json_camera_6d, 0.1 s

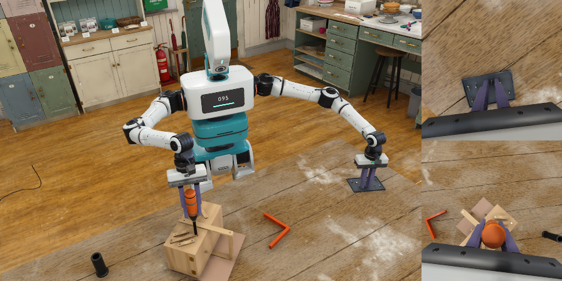R -62 251 1140, 12 94 31, -98 17 -12, 37. L 731 209 1546, 8 83 55, -100 6 6, 17. Base. Camera 1854, -8 -83 -55
{"right": {"position": [-0.062, 0.251, 1.140], "rotation": [0.167, 0.288, -0.943, -0.978, 0.167, -0.122], "gripper": 0.037}, "left": {"position": [0.731, 0.209, 1.546], "rotation": [-0.017, 0.550, -0.835, -0.997, 0.057, 0.058], "gripper": 0.017}, "base": [0.000, 0.000, 0.000]}

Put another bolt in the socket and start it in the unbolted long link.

{"right": {"position": [-0.062, 0.257, 1.143], "rotation": [0.167, 0.294, -0.941, -0.978, 0.171, -0.121], "gripper": 0.000}, "left": {"position": [0.732, 0.209, 1.546], "rotation": [-0.016, 0.552, -0.834, -0.997, 0.058, 0.057], "gripper": 0.018}, "base": [0.000, 0.000, 0.000]}
